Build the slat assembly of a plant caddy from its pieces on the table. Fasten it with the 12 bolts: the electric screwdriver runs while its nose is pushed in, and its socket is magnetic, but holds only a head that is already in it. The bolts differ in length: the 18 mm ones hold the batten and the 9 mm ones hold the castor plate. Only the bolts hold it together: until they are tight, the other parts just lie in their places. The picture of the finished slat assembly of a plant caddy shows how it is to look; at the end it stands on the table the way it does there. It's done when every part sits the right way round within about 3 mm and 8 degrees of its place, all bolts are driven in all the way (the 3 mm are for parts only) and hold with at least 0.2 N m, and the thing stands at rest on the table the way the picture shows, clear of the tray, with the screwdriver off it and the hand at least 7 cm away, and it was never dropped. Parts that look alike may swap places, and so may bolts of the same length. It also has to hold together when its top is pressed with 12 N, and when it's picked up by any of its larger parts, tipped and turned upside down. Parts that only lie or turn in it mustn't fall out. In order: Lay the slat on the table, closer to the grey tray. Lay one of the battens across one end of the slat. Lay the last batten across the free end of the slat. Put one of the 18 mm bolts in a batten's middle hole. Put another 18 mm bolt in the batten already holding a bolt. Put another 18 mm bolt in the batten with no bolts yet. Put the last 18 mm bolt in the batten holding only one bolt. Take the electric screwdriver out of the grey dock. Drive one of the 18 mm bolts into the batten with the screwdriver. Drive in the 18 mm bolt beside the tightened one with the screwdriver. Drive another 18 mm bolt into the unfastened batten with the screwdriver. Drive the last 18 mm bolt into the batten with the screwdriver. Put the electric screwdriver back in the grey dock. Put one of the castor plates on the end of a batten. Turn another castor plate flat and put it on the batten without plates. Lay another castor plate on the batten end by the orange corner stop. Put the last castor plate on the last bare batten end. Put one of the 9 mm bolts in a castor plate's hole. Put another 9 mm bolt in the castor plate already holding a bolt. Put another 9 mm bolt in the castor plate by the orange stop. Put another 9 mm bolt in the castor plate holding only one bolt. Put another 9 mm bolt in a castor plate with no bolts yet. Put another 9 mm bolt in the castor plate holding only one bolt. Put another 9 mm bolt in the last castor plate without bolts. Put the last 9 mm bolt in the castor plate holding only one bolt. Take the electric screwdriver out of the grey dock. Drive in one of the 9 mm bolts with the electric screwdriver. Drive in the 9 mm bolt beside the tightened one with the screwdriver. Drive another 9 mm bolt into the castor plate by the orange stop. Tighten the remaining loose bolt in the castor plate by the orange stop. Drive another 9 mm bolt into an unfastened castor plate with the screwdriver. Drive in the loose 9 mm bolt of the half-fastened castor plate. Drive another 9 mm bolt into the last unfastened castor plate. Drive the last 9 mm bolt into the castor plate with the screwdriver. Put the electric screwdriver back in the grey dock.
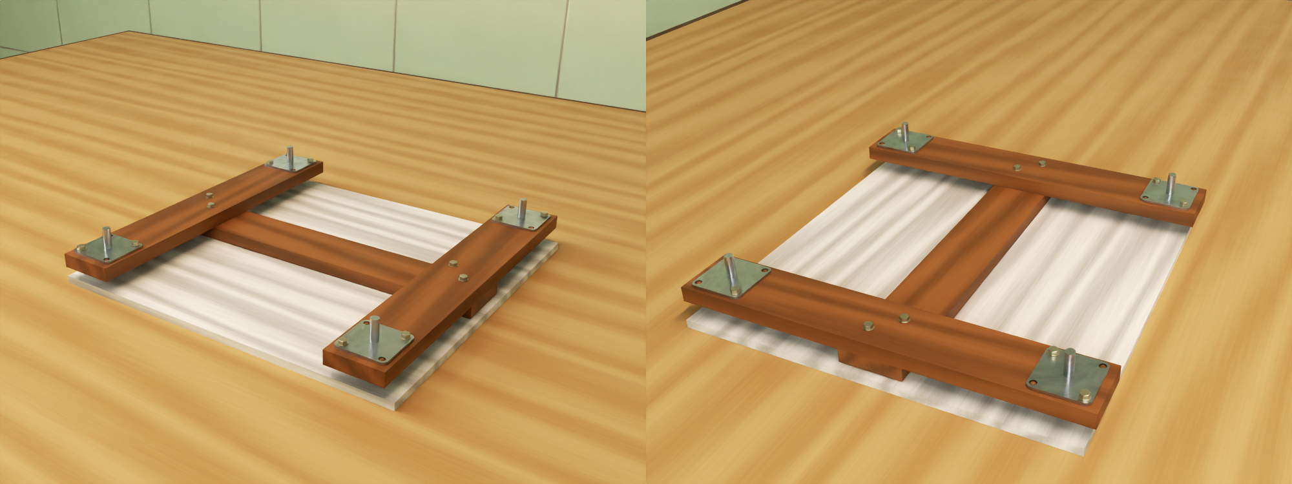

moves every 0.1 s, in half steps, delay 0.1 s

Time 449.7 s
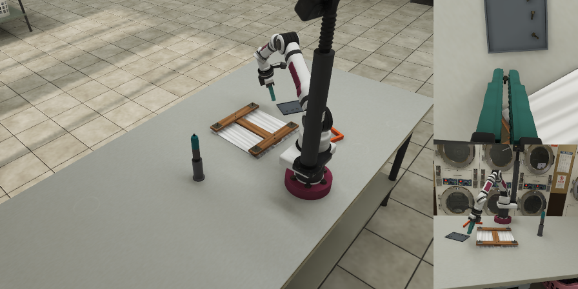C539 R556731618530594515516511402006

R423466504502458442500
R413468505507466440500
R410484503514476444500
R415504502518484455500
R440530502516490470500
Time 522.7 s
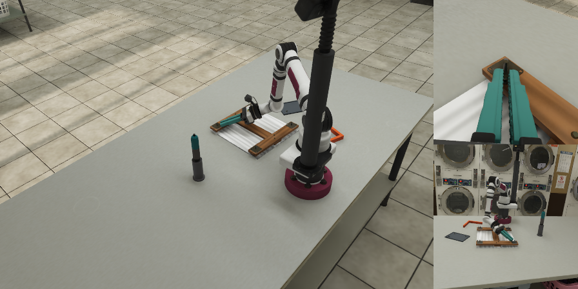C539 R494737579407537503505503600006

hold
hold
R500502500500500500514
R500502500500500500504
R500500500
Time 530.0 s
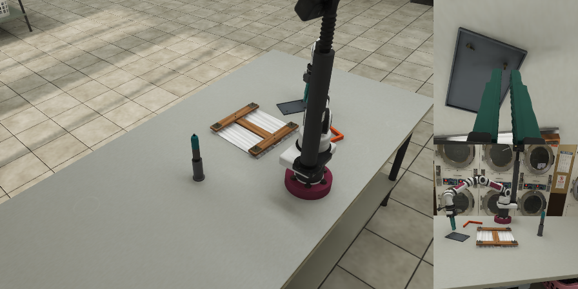C539 R597737617487599493549500413010

R499534502501502498500
R500528500
R502520501
R502514501
R499510502
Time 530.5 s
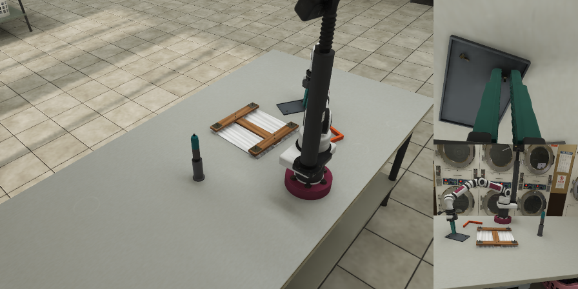C539 R597745617488599493548500412010

hold
hold
R500502500500500500489
hold
hold
hold
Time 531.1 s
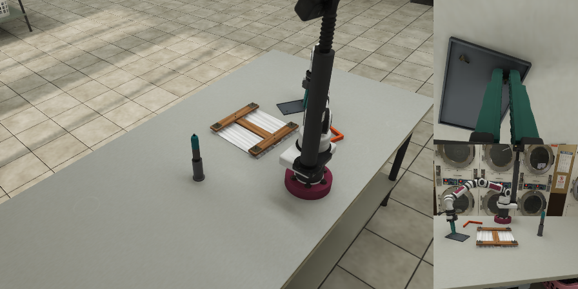C539 R597745617488599493548500412006

hold
hold
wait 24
R497496501
R493490501
R480480498498496495500
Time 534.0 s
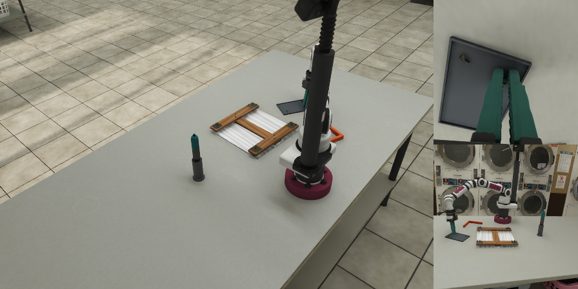C539 R596745618488599494548500412006

R461474497498490492500
R437474495497484485500
R415476493497480480500
R405476487497476476500
R401476485499474477500
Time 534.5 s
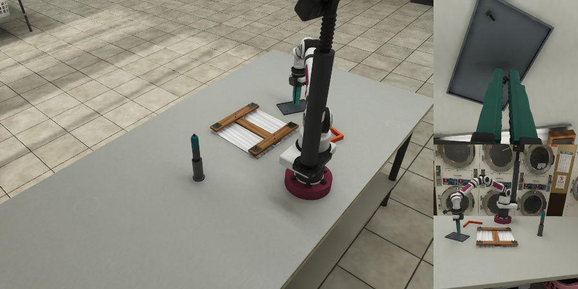C539 R582739616502600491558492419006

R399478484500474475500
R398480483501474473500
R399480481504476472500
R400480480504476472500
R403482477505478473500
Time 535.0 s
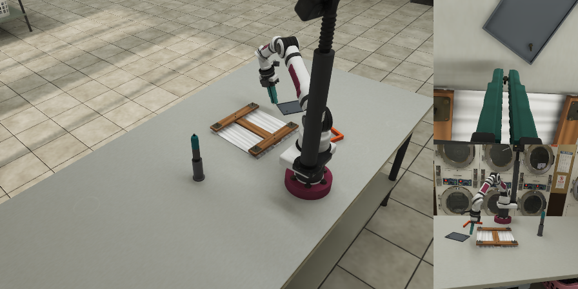C539 R556733612527596497571477434006

R404484471508478473500
R406484467511480472500
R406486467515482472500
R406488463519484474500
R404490459520486476500
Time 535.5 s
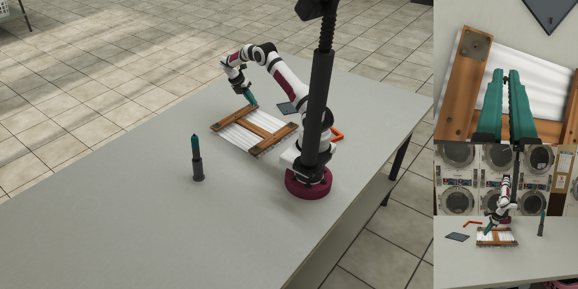C539 R531729604550585513575464444006

R405494457523488478500
R406496456527490480500
R407500454531492485500
R409502450533492489500
R408502448536494492500
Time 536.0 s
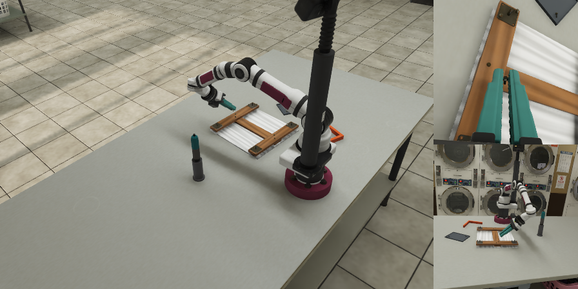C539 R507727593562569537574465442006

R409504446536494497500
R418516451534496500500
R433528459530496503500
R460526474520498504500
R480516487510498503500
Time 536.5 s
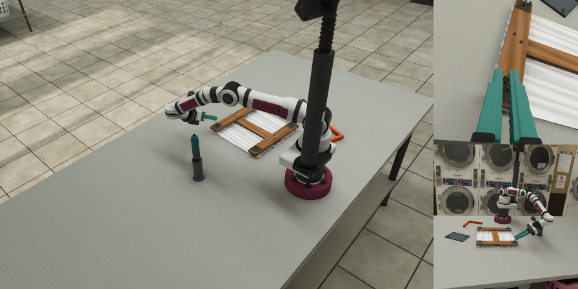C539 R486731581562554558575481437006

R493508496
hold
R500500500500500500500
hold
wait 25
R501502503499500497500
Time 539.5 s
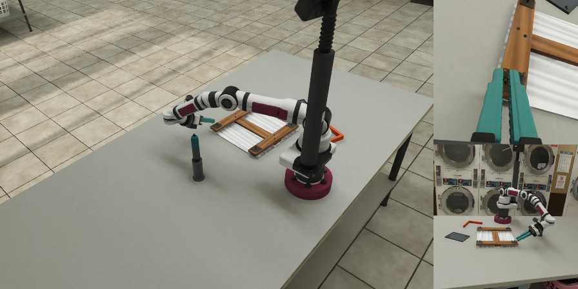C539 R485732580561553559576483437006

R501506503
R499510502
R500512500500498500500
R500512500
R500510500
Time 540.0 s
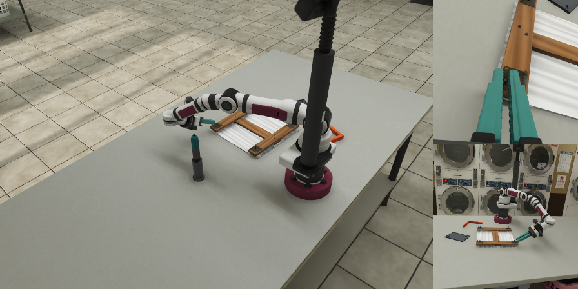C539 R485734580561552559576482437006

R500508500
R500506500
R499504502
R499502502502500501500
R499502502504500500500
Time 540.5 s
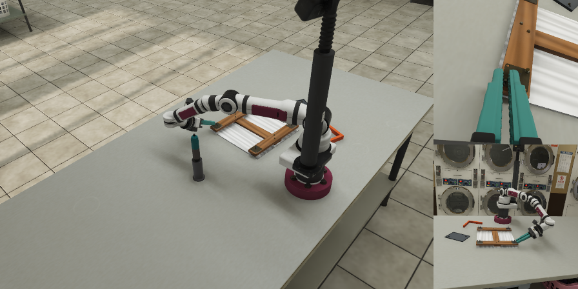C539 R485736580561552559576482437006

R500502500511500501500
R500502500517500502500
R501500498521500503500
R501500498524500502500
R502502496522500501500
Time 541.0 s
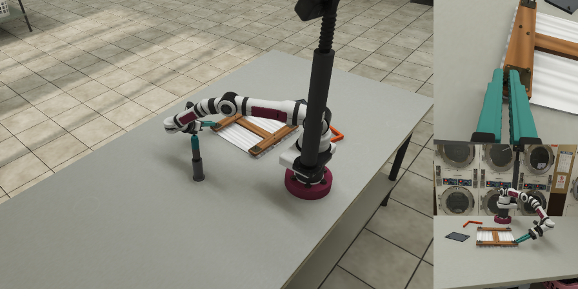C539 R485736580560545566576492436006

R501502498518500501500
R501500498511500501500
hold
hold
hold
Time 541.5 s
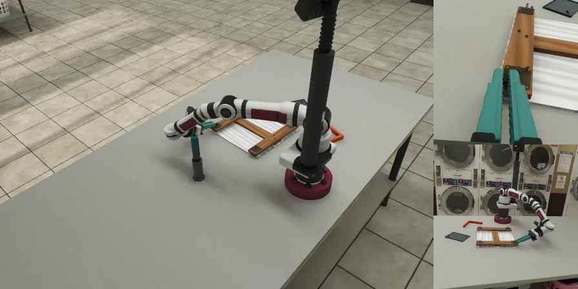C539 R485737580560538570576499435006

hold
hold
hold
hold
hold
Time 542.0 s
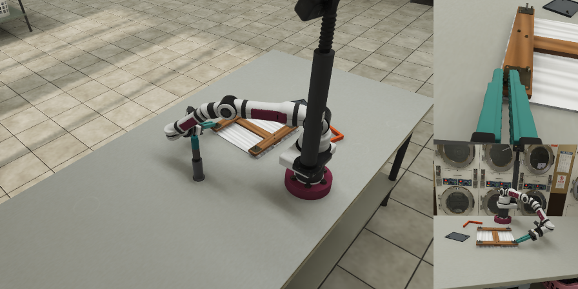C539 R485737580560538570576499435006

hold
hold
hold
hold
hold
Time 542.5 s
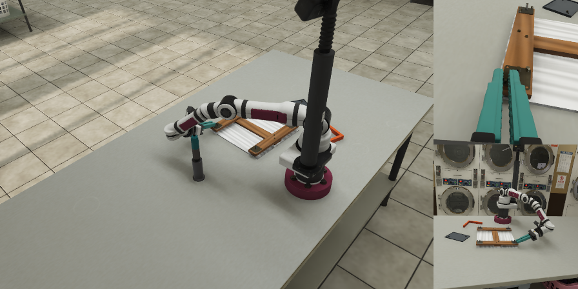C539 R485737580560538570576499435006

hold
hold
hold
hold
hold
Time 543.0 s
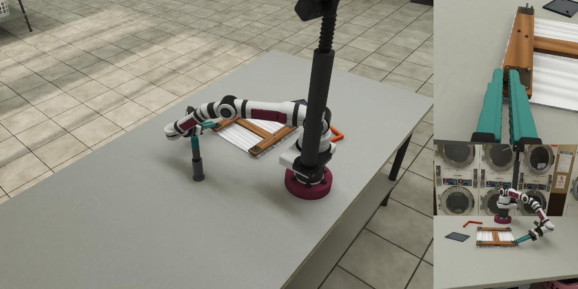C539 R485737580560538570576499435006

hold
hold
hold
hold
hold
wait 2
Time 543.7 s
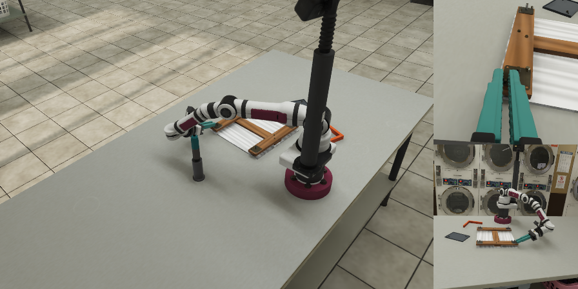C539 R485737580560538570576499435006

hold
hold
hold
hold
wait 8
R500500500500500500514
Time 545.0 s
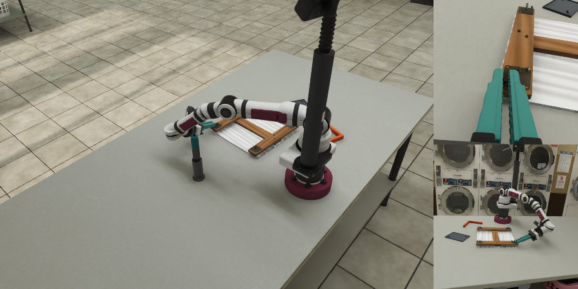C539 R485737580560538570576499435006

R500500500500500500504
hold
R498496499
R498492499
R506482501495500497500
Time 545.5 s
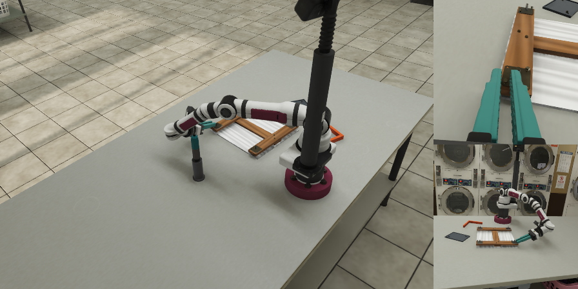C539 R485736579560538570576499435010

R517474507486500492500
R539474521471498486500
R561478535455496482500
R578482545444496486500
R589486546439496490500
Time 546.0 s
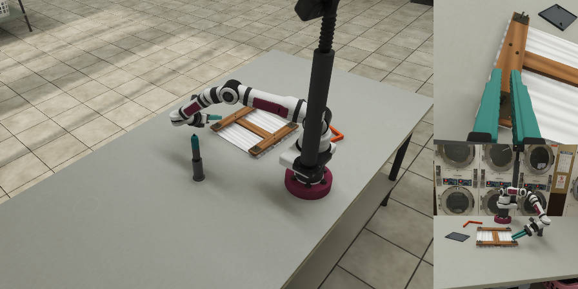C539 R494730585563548561577477440010

R596492545442496498500
R598494542444494506503
R597496539449496514500
R595498538456498519500
R596500536462502525500
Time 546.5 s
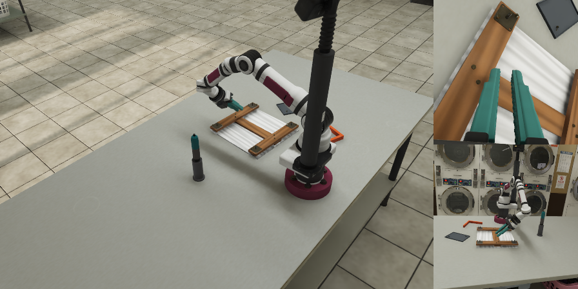C539 R519729596558574534581455461013

R596502534468504530500
R596506532473508533500
R596508532478512536500
R596510534484516537500
R597512535487518536500
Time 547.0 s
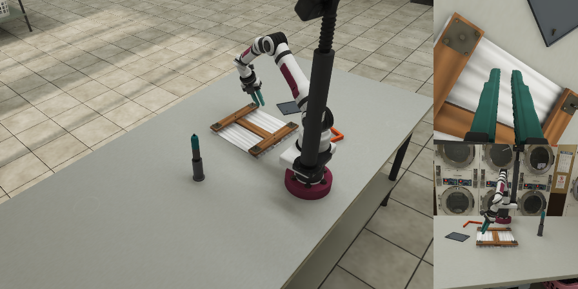C539 R544730604534594510589472466013

R598514533491520534500
R599516527494522533500
R592518520497522530500
R576516516498520524500
R552512510499514515500
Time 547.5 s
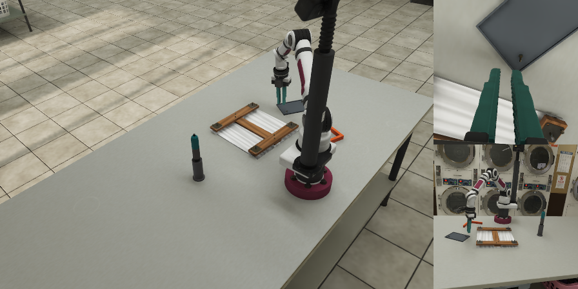C539 R568734611505600500587496450013

R529506505501506507500
R512504502
hold
hold
hold
hold
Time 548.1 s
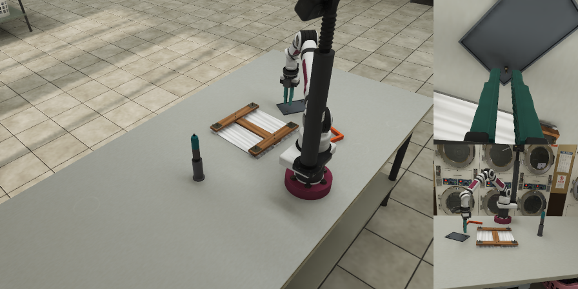C539 R574736612500600500584500446013

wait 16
R500502500
R502506501499502502500
R502516501496502503500
R500526500494502503500
R499532497493500505500
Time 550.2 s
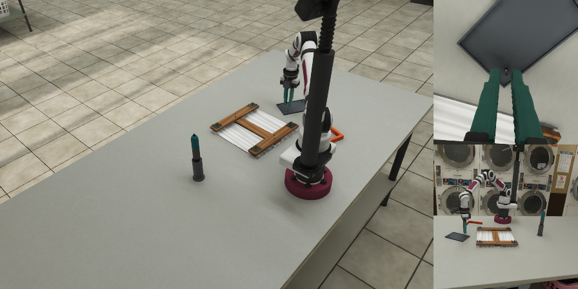C539 R574738612499600498584500446013

R499534497494502503500
R498528499496502503500
R500520500
R502512501
R502510501
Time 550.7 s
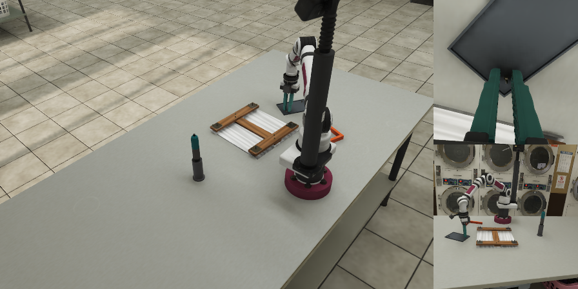C539 R574745612496600494583500445013

hold
R500502500500500500487
hold
hold
R500502500
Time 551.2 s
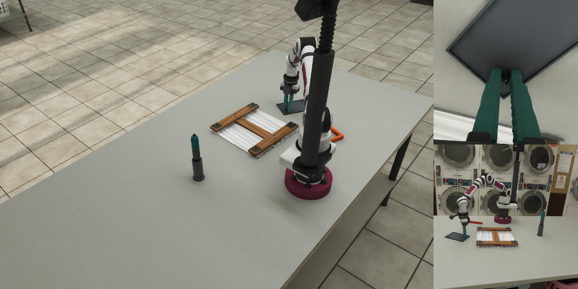C539 R574745612496600494583500445006

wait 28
R500500500
R500496500
R494488494498502499500
R484480484496506495500
R469476469493512492500
R451476453488518484500
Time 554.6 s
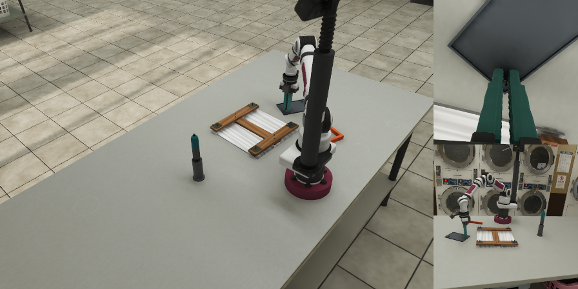C539 R572743611497600493582499443006

R439476440486524479500
R433476430487526474500
R432476424488528471500
R433478418491530466500
R435480415493530462500
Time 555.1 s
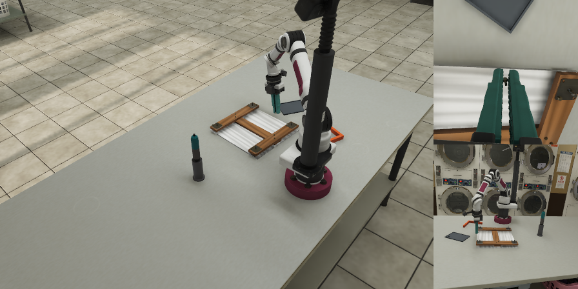C539 R557737595514598484567479429006

R441480416499530461500
R444482415502530458500
R449486413508528456500
R451490410515528456500
R453492411522528455500
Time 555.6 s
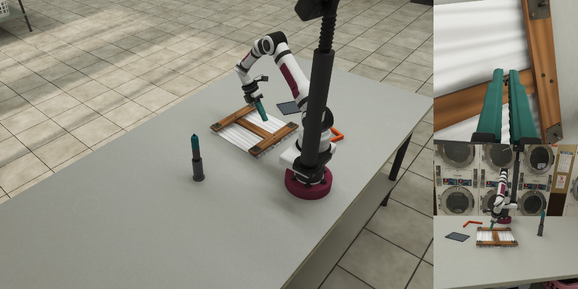C539 R542732574542588478536462415006

R456494410527526455500
R457498411534526455500
R461502413542524457500
R465504413547522460500
R471504418549520465500
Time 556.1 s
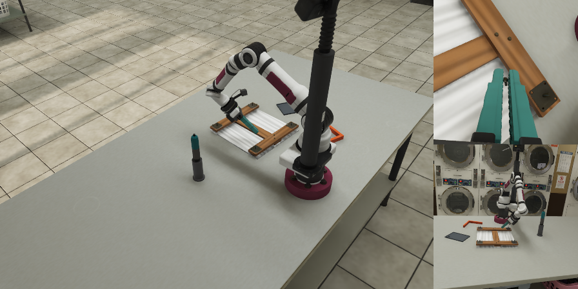C539 R531731552570570488503481402006

R477504429547516473500
R484504446537510482500
R493504467522506489500
R497502485510504494500
hold
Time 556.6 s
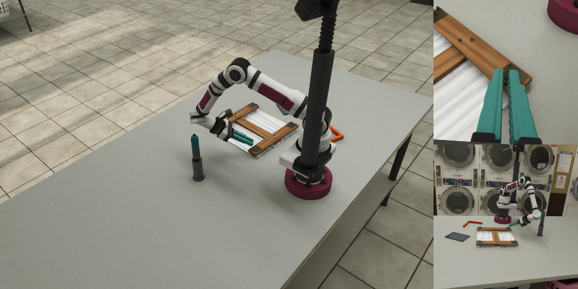C539 R526732536583555502491516402006

hold
hold
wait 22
R501502498
R503502499498500499500
R503506499
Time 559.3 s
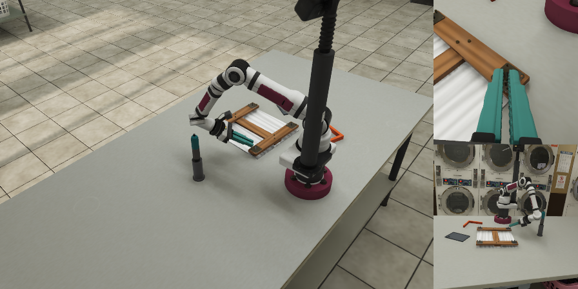C539 R526732535584554502491518402006

R500512500
R500514500
R500514500499500502500
R500510500
R500508500
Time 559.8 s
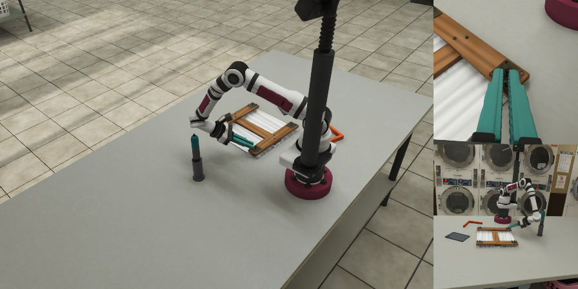C539 R526735535584554501491517402006

hold
R500502500
R500502500500500496500
R501502498500500491500
R501502498499500486500
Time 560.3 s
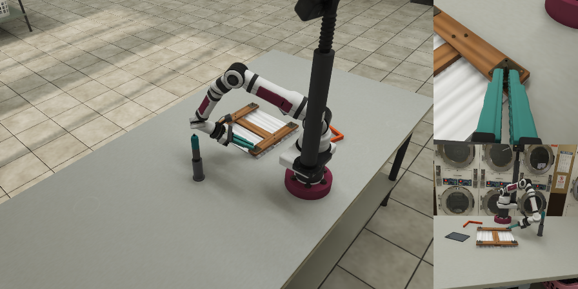C539 R526736535585552501491517402006

R500500500499500481500
R497500501499500477500
R497502501500500475500
R497502501500500479500
R499502502498500487500
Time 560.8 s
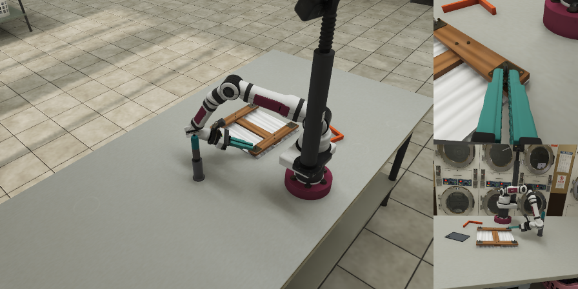C539 R525736535593536501494518402006

R500500500499498493500
R500500500
hold
hold
hold
hold
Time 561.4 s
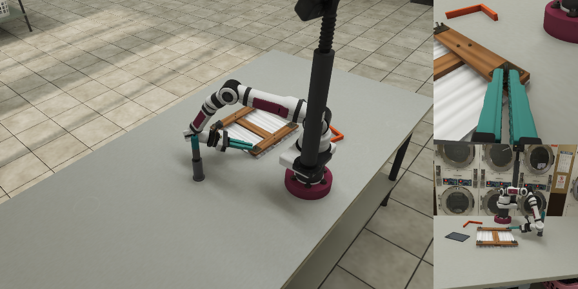C539 R525737535595532501496517402006

hold
hold
hold
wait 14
R500500500500500500514
R500500500500500500504
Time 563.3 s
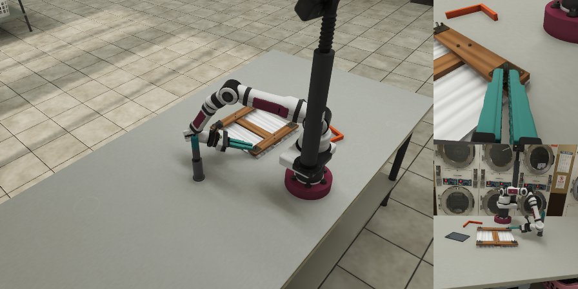C539 R525737535595532501496517402006

R500498500
R500494500
R496488503502502501500
R493480508508506502500
R497478519518512505500
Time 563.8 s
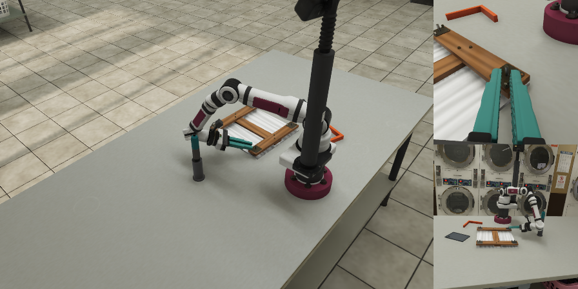C539 R525735535595532501494518402010

R504480530532522508500
R509486541543530509500
R514490549551536512500
R516492554554540513500
R516494554555542512500
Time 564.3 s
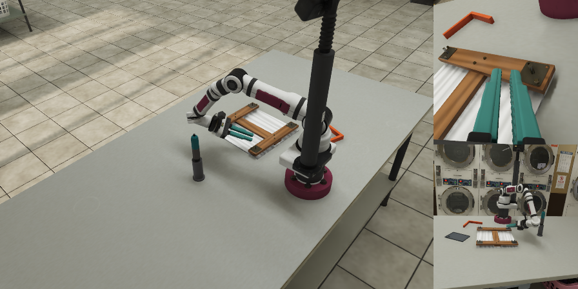C539 R527731545590542490469548418010

R517494552554544509500
R519494553554544509500
R521494554553546508500
R521494553551548507500
R523496554551548507500
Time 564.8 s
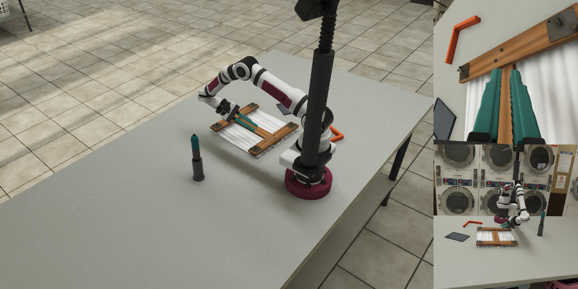C539 R532729559580556478440573467010

R527498555549548506500
R529498556547550505500
R529500555547552505500
R529500555545554504500
R531500556544554503500
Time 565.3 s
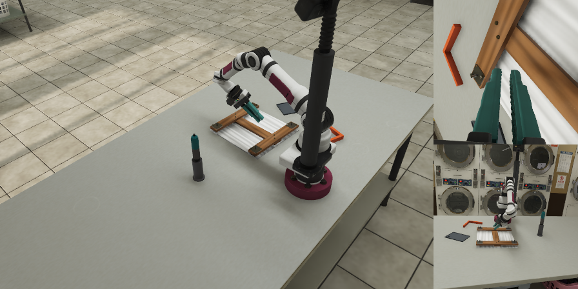C539 R539729573565570472436571529010

R532500554541554504500
R531500551541556504500
R532500549539558503500
R534502550538558500500
R536502551538560502500
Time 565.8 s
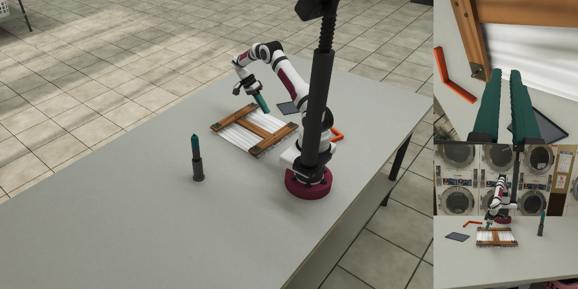C539 R547729587548582470463550578010

R537502550536560501500
R540502549533562502500
R540504547531562501500
R541506550531562501500
R542508548530564500500
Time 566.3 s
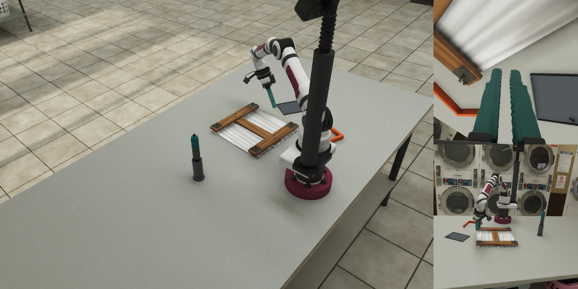C539 R557730599531591474513524596010

R543508546529564502500
R544508544526564503500
R546508545524566502500
R547508544522566501500
R548508542522566501500
